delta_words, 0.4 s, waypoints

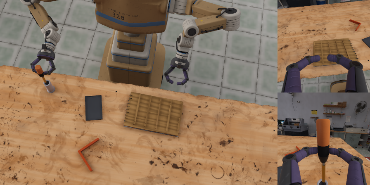R -479 1510 693, -16 -2 -99, -99 0 16, 24, tips 0 -21 129, 0 19 130. L 220 1510 641, -18 67 -72, -97 0 25, 17, tips 0 17 130, 0 -16 130. Base. Camera 1742, 2 93 37, 100 -2 0

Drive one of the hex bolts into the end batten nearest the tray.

R up 13 tipaway 0 close 15t500513493i500479489 L right 0 tipaway 0t500500500i500501500 B500500500
